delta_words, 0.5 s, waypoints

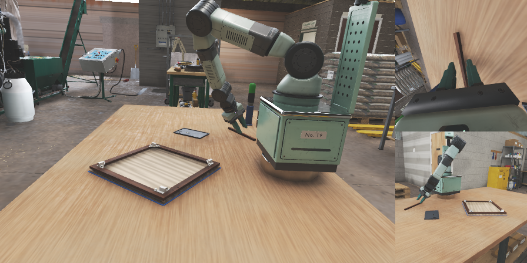R 229 348 1240, 52 80 30, -70 60 -40, 28. Camera 396, 2 29 96, 100 -5 0

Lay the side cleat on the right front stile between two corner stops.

R right 13 down 2 away 10 tipnear 5 cw 1 tipleft 9 open 4
